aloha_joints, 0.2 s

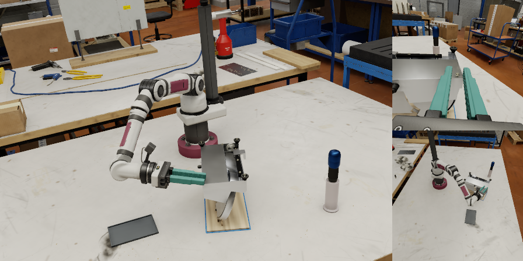R joints 46 67 63 35 119 8, 488 -168 190, 52 85 -13, 85 -52 0, 19. Camera 1382 -471 818, -85 29 -45, 37 92 -10
[0.803, 1.170, 1.103, 0.611, 2.069, 0.135, 0.24]

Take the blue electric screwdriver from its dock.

[0.809, 1.161, 1.102, 0.602, 2.080, 0.138, 0.24]
